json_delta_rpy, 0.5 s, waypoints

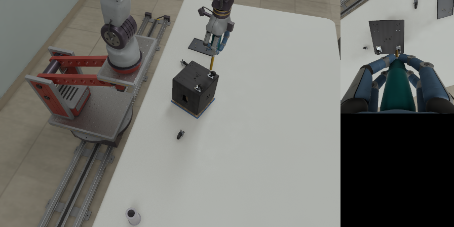R 737 -62 337, 1 0 -100, 39 92 0, 5, tips 19 -11 145, 18 11 145, -18 10 145, -18 -11 145. Base. Camera 773 -812 1001, -15 52 -84, 96 28 0

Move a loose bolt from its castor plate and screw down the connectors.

{"arm": {"position": {"x": -28.6, "y": -1.2, "z": -10.2}, "rotation": {"roll": -0.2, "pitch": 0.9, "yaw": 0.0}, "grip": 0.00, "thumb": {"thumb_x": -1.1, "thumb_y": 7.9, "thumb_z": -4.0}, "index": {"index_x": 0.0, "index_y": -14.9, "index_z": -7.2}, "middle": {"middle_x": 0.0, "middle_y": -13.0, "middle_z": -6.1}, "ring": {"ring_x": 0.0, "ring_y": 14.3, "ring_z": -7.0}}, "base": {"forward": -0.1, "left": -0.7, "turn_left": 0.0}}
